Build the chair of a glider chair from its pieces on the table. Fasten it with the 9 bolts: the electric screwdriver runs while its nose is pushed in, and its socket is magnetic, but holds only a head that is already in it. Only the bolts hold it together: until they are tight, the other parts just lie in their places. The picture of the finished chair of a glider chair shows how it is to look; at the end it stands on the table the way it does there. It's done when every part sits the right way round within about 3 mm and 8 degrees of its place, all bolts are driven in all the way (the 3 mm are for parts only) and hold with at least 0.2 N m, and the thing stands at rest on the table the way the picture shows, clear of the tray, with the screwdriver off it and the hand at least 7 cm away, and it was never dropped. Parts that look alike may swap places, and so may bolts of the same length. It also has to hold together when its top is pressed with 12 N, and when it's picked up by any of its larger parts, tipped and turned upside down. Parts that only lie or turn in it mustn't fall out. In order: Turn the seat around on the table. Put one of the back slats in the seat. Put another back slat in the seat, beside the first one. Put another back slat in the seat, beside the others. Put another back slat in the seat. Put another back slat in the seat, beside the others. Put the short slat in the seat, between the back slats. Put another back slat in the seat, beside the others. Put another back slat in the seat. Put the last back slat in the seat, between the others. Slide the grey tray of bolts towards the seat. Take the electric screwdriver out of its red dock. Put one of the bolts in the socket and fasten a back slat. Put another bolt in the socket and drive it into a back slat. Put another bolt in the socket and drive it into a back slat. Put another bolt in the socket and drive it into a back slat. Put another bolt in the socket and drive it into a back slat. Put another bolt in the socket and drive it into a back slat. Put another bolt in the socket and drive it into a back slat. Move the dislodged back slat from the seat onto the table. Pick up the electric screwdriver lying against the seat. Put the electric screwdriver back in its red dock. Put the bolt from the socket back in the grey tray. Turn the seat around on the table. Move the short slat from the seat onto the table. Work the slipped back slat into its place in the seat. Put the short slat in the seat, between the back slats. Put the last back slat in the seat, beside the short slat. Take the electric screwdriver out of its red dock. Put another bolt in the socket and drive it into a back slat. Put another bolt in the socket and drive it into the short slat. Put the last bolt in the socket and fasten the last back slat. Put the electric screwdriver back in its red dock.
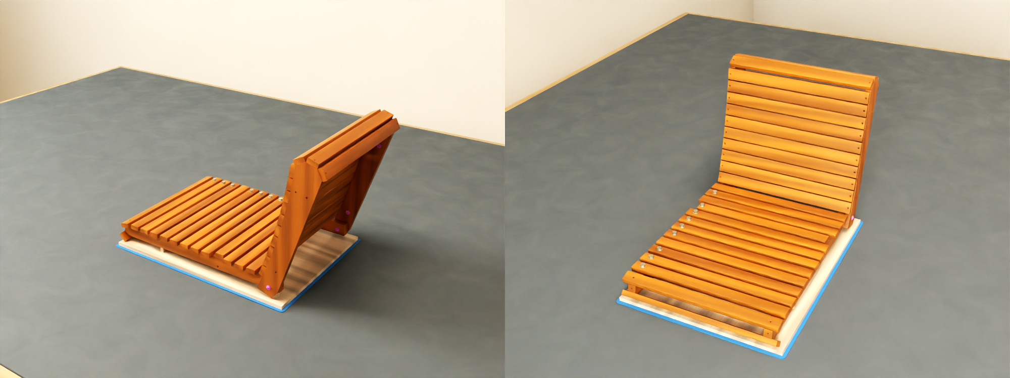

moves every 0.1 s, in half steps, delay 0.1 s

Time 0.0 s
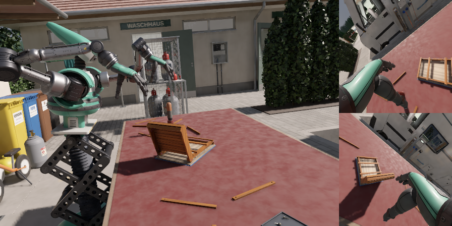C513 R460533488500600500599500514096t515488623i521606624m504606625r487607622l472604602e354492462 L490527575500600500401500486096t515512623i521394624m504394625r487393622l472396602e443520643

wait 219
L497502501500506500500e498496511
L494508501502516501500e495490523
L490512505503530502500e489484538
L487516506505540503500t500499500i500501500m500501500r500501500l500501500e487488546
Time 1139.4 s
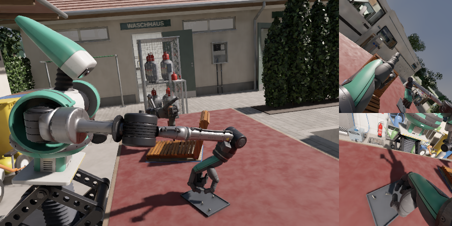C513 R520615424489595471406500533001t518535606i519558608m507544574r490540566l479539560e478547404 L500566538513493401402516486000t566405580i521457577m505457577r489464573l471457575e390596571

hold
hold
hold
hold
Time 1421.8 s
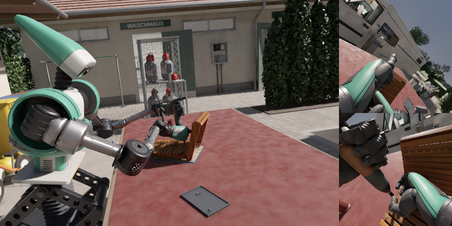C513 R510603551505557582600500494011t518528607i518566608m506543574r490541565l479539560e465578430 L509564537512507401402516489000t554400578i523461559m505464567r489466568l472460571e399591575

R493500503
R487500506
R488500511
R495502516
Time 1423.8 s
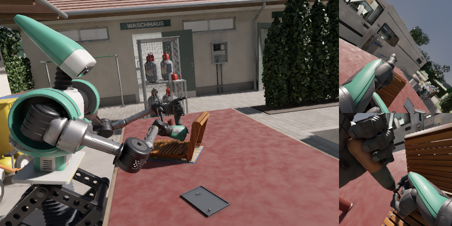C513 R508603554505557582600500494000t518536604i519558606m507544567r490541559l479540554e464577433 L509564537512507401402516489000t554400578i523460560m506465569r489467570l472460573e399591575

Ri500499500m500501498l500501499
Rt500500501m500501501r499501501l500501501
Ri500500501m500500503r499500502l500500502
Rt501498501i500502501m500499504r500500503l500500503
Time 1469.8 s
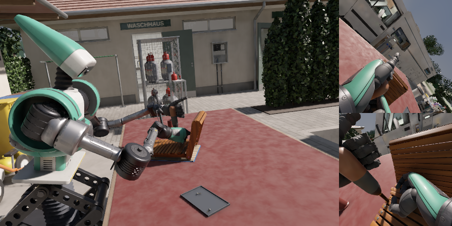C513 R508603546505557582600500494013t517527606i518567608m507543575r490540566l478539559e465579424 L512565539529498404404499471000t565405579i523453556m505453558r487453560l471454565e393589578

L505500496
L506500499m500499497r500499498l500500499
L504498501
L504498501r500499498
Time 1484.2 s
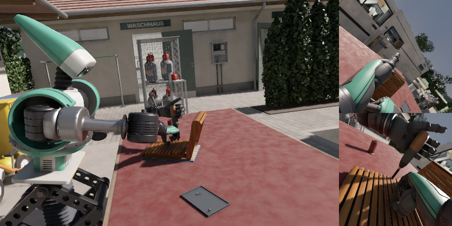C513 R495608536512595530561469573000t518535606i518558608m506543574r490540566l479539559e477550420 L504566540520497402402508479000t565405580i523437594m505436599r488440594l470446581e390592574

hold
hold
hold
hold
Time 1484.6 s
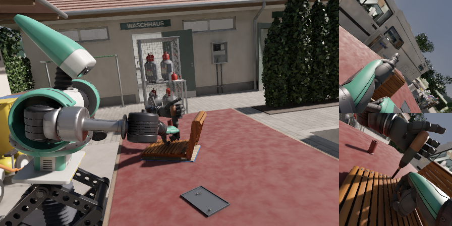C513 R496608536512595530561469573000t518535606i518558608m506543574r490540566l479539559e477550420 L504566540520497402402507479000t563404580i523437594m505436599r488440594l470446581e390592574

hold
Lt501500500
hold
hold
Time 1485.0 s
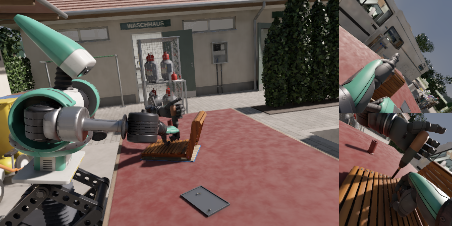C513 R496608536512595530561469573000t518535606i518558608m506543574r490540566l479539559e477550420 L504566540520497402402508479000t564404580i523437594m505436599r488440594l470446580e390592574

hold
hold
Lt499499499
hold
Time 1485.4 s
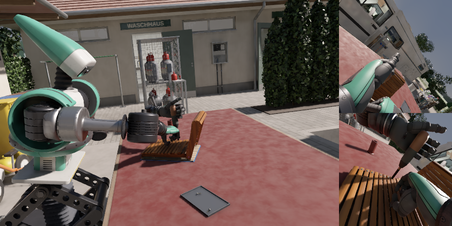C513 R496608536512595530561469573000t518535606i518558608m506543574r490540566l479539559e477550420 L504566540520497402402508479000t565405580i523437594m505436599r488440594l470446580e390592574

hold
R500500500
R501506498 Ll500499500
R501510498 Lt499500501
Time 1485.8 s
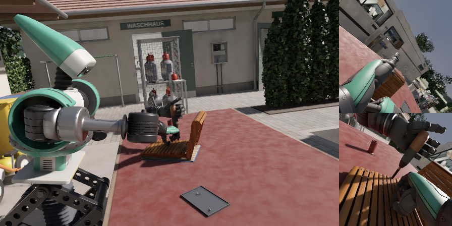C513 R496608536512595530561469573000t518535606i518558608m506543574r490540566l479539559e477550420 L504566540520497402402508479000t565404579i523437594m505436599r488440594l470446580e390592574

R501512498
R501510498
R498510499 Ll500501500
R498508499
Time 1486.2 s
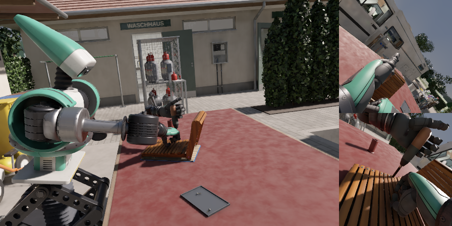C513 R496611536512595530561469573000t518535606i518558608m506543574r490540566l479539559e477552420 L504566540520497402402507480000t564404580i523437594m505436599r488440594l470445581e390592574

R500506500
hold
R500502500 Ll500500499
R500504500e502496501
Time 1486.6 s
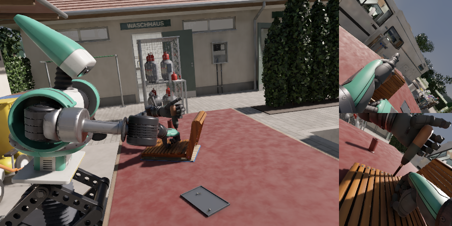C513 R496611536512595530561469573000t518535606i518558608m506543574r490540566l479539559e477553420 L504566540520497402402508480000t564404580i523437594m505436599r488440594l470446581e390592574

Rt499501500
R500500500 L500500500500500500500
hold
hold
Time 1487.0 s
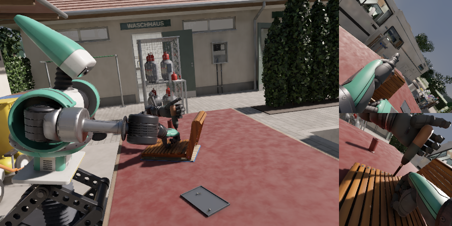C513 R496611536512595530561469573000t518536606i518558608m506543574r490540566l479539559e477552420 L504566540520497402402508480000t564404580i523437594m505436599r488440594l470445581e390593574

Ll500501500
hold
hold
Rt500499500
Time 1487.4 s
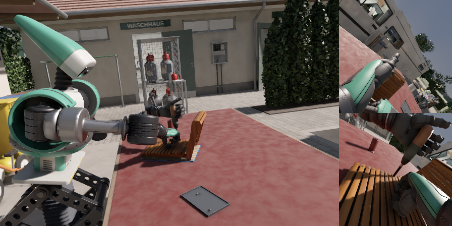C513 R496611536512595530561469573000t517536606i518558608m506543574r490540566l479539559e477552421 L504566540520497402402508480000t564404580i523437594m505435599r488440594l470446581e390592574

hold
hold
hold
Ll501500499
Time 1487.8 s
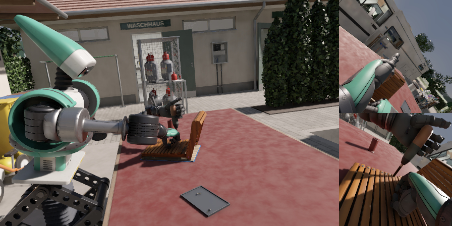C513 R496612536512595530561469573000t517536606i518558608m506543574r490540566l479539559e477552421 L504566540520497402402508480000t564404580i523437594m505435599r488440594l470446581e390592574

hold
hold
hold
hold
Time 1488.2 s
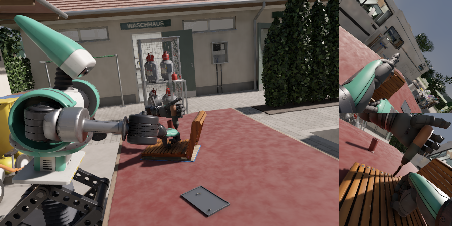C513 R496612536512595530561469573000t517536606i518558608m506543574r490540566l479539559e477552421 L504566540520497402402508480000t564404580i523437594m505435599r488440594l471445581e390593574

hold
hold
hold
Ll499500500
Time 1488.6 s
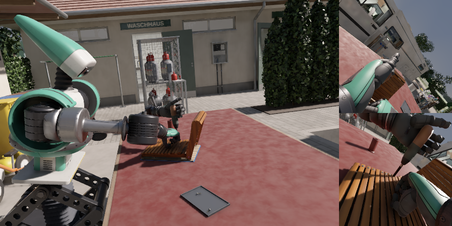C513 R496612536512595530561469573000t517536606i518558608m506543574r490540566l479539559e477552421 L504566540520497402402508480000t564404580i523437594m505435599r488440594l471445580e390593574

hold
Rt501500501 Lt500500499
hold
Ll500501499
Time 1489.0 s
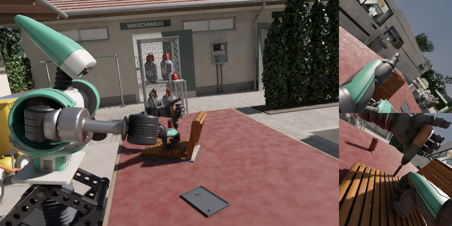C513 R496612536512595530561469573000t518536607i518558608m506543574r490540566l479539559e477552421 L504566540520497402402508480000t564404579i523437594m505435599r488440594l470445581e390593574

hold
hold
Lt499499500
Lt499499501
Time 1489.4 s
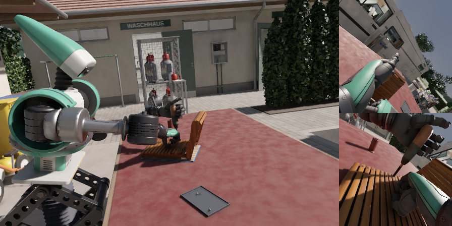C513 R496612536512595530561469573000t518536607i518558608m506543574r490540566l479539559e477552420 L504566540520497402402508480000t564404579i523437594m505435599r488440594l470446580e390593574

Rt499500500
Rt499500499 Lt500500501
Lt499500500
Lt499500500
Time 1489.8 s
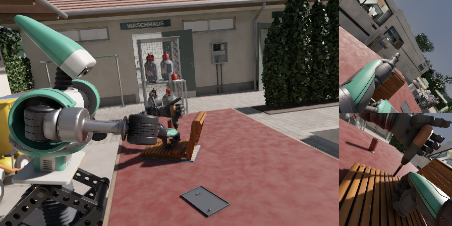C513 R496612536512595530561469573000t517536607i518558608m506543574r490540566l479539559e477552420 L504566540520497402402508480000t566405580i523437594m505435599r488440594l470446580e390592574

hold
Lt499499500
hold
Lt498499500
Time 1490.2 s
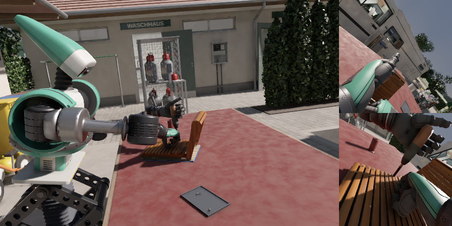C513 R496612536512595530561469573000t517536606i518558608m506543574r490540566l479539559e477552421 L504566540520497402402508480000t565405580i523437594m505435599r488440594l470446580e390593574

hold
Ll500500501
Ll500500501
Ll499500500
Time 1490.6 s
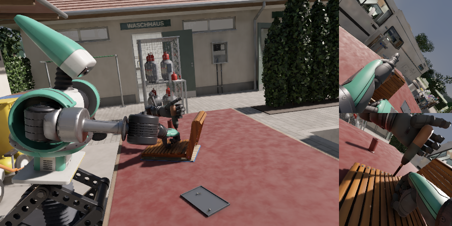C513 R496612536512595530561469573000t517536606i518558608m506543574r490540566l479539559e477552421 L504566540520497402402508480000t564404580i523437594m505435599r488440594l470446581e390592574

Rt500499501 Ll500500499
hold
hold
Lt500501500
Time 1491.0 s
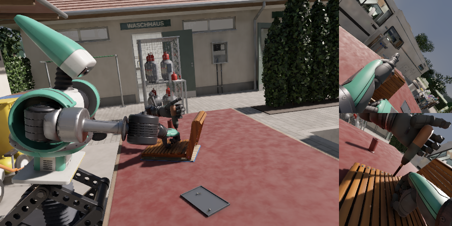C513 R496612536512595530561469573000t517535607i518558608m506543574r490540566l479539559e477552421 L504566540520497402402508480000t564404580i523437594m505435599r488440594l470445581e390592574

Lt501500500
Rt500501500 Lt501500500
hold
hold
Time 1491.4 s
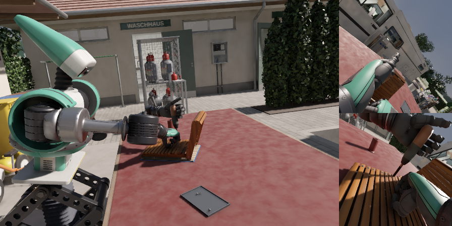C513 R496612536512595530561469573000t517536607i518558608m506543574r490540566l479539559e477552421 L504566540520497402402508480000t565405580i523437594m505435599r488440594l470445581e390593574

Rt500500499
Lt498499500
hold
hold
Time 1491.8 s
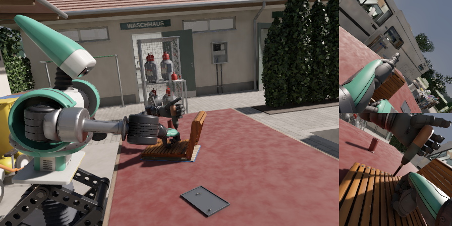C513 R496612536512595530561469573000t517536606i518558608m506543574r490540566l479539559e477552420 L504566540520497402402508480000t565404580i523437594m505435599r488440594l470445581e390593574

Lt499500500
hold
hold
hold
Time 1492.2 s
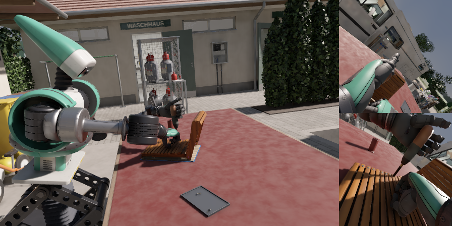C513 R496612536512595530561469573000t517536606i518558608m506543574r490540566l479539559e477552420 L504566540520497402402508480000t564404580i523437594m505435599r488440594l470445581e390593574

Rt500500501e498510496
R501502498
R501506498
R501508498 Li500503497m500503496r500503496
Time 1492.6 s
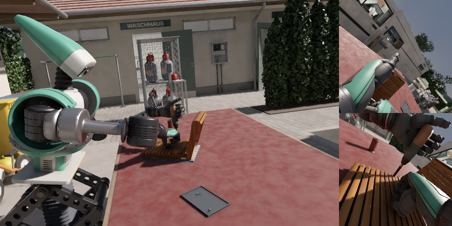C513 R496612536512595530561469573000t518536607i518558608m506543574r490540566l479539559e477553420 L504566540520497402402508480000t564404580i523437594m505435599r488440594l470445581e390592574

R501510498 Li500507490m500508489r500507489
R501512498 Li500507490m500508489r500507489
Rt500499500 Li500506490m500507489r500506489l500500499
Lt499499500i500506489m500507488r500506489
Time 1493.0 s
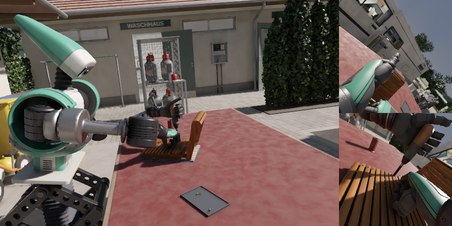C513 R496612536512595530561469573000t518537606i519558609m507543574r490540566l478539559e477554420 L504566540520497402402508480000t566405580i523444585m505443588r488446584l470445582e390593574

R500508500 Li500506489m500506488r500500501
Li500502496m500505490r500500499l500501499
Li500501499m500500499r500501499
R502508501501500498500 Lt495497500m500500499r500501499l500501498
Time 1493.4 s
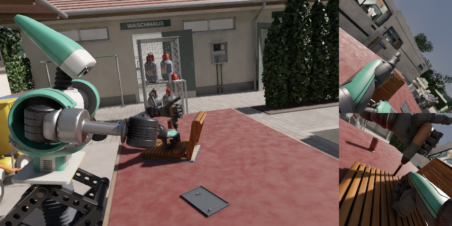C513 R496612536512595530561469573000t518536605i518558608m506543574r490540566l479539559e477554420 L504565540520497402402509480000t568406579i522447580m505448580r488448582l470445581e390593573

Lt494497500r500501498l500502498
Lt492496500i500501497m500501497r500501498
R501508498 Lr500501497l501502498
Lt493497500i500502497m500501497
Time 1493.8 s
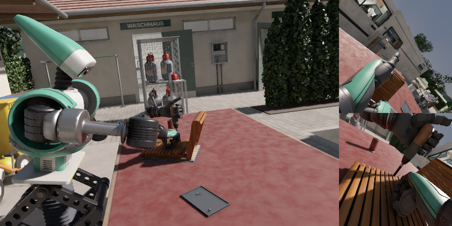C513 R496612536513594530561469573000t518537605i518558609m506543574r490540566l478539559e477554420 L504566540520497402402510480000t565405579i522447583m505447583r488449583l470446581e390593573

R500508500500500500500 Lt492496499i500502497m500501497r500501497
Rt499498502 Li500501496m500501496r500501497l500501498
Lt492496499
Li500502495
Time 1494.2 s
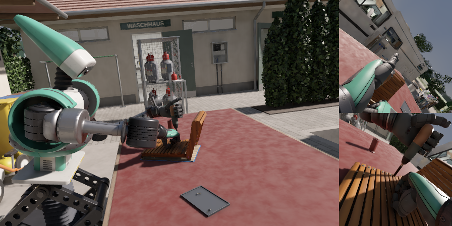C513 R496612536512594530561469573000t518536606i518558608m506543574r490540566l478539559e477554420 L504566540520496402403510480000t562403578i522447583m505447583r488449582l470446581e390593573

R501508498
Lt494498500r500501497
L494500498498498503500t494498500
Rt500499501 L492502502497498501500t494498500
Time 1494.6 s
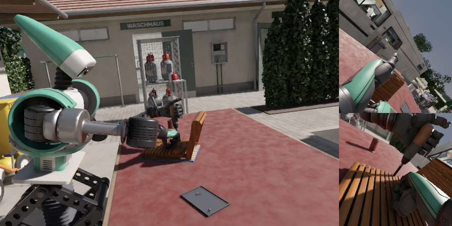C513 R496612536512595530561469573000t517537606i518558609m506543574r490540566l478539559e477554420 L504566540519497402403510480000t561403578i522448582m505448582r488449582l470447580e391593573

L489502502497498501500t495498500
L489502502496498499500r500501497
L490500501497498498500m500501495
L490500501498498496500
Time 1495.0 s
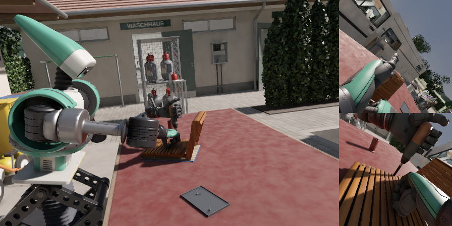C513 R496612536512595530561469573000t517537606i518558609m506543574r490540566l478539559e477554420 L503566541519495402403512480000t560403578i522449583m505448583r488450583l470447581e389594571

L490498501498498496500i500501494
L491500503496498495500t497498499l500501498
L492500502t497498500m500501495r500501496
L493500500
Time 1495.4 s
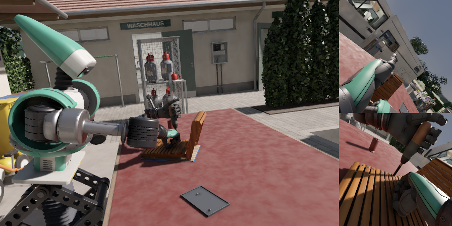C513 R496612536512595530561469573000t517537605i518558608m506543574r490540566l479539559e477554420 L501566541519493402403517480000t556401578i522449583m505448583r488450583l470446582e389596569

hold
hold
hold
Rt500498502
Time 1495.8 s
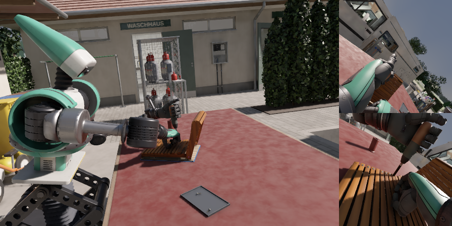C513 R496612536512595530561469573000t517537605i518558609m506543574r490540566l478539559e477554420 L501566541519493402404519480000t554400578i522448585m505449585r488451585l470444584e389597568

hold
Lr500501494
hold
R500508500t500498501
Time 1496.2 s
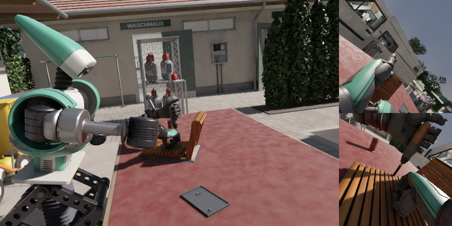C513 R496612536512595530561469573000t517537606i518558609m506543574r490540566l478539559e477554420 L501565541519493402404518480000t554400578i522449584m505449584r488452583l470444583e389597568

Lm500500494r500500494
Lr500500495
hold
Lr500501494
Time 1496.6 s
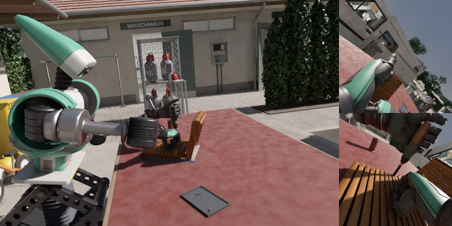C513 R496612536512594530561469573000t518536605i518558608m506543574r490540566l478539559e477554420 L501566541519493402404519480000t554400578i522448585m505449584r488452583l470445583e389597568

hold
Rt500499501
hold
hold
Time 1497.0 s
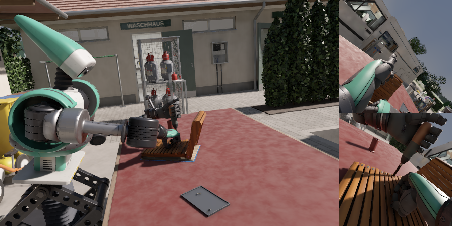C513 R496612536512595530561469573000t518536605i518558608m506543574r490540566l478539559e477554420 L501565541519493402404519480000t554400578i522448586m505449585r488452584l470445583e389597568

hold
hold
hold
hold
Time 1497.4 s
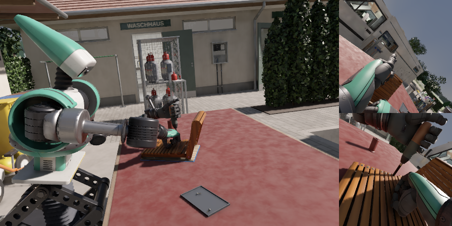C513 R496612536512595530561469573000t518537605i518558609m506543574r490540566l478539559e477554420 L501565541519493402404519480000t554400578i522449585m505449585r488452583l470445583e389597568

hold
hold
hold
hold
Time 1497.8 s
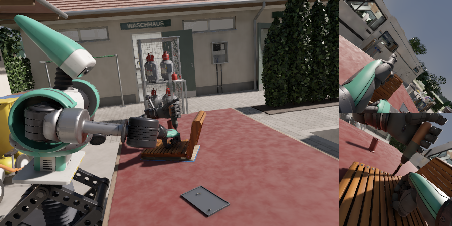C513 R496612536512595530561469573000t518537605i518558608m506543574r490540566l478539559e477554420 L501565541519493402404519480000t554400578i522449584m505450584r488453583l470445583e389597568

hold
hold
hold
hold
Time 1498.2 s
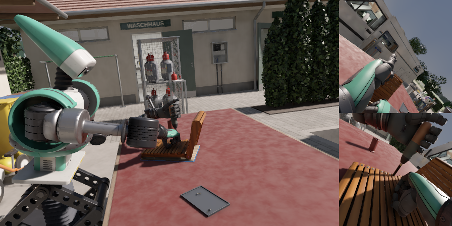C513 R496612536512595530561469573000t518537605i518558608m506543574r490540566l478539559e477554420 L501566541519493402404518480000t554400578i522449583m505449583r488452582l470445583e388597568

Rt499498502
hold
hold
hold
